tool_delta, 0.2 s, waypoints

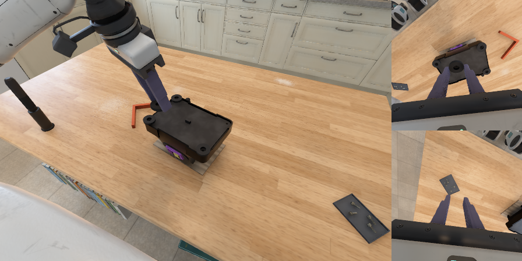R 414 297 118, 3 97 23, -98 -2 21, 35. L -86 280 359, 21 96 18, -66 0 75, 39. Base. Head 25 47. Camera 557, 0 73 68, 100 0 0

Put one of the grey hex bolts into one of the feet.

R490489537504504525491 L462487529505496515461 B500500500
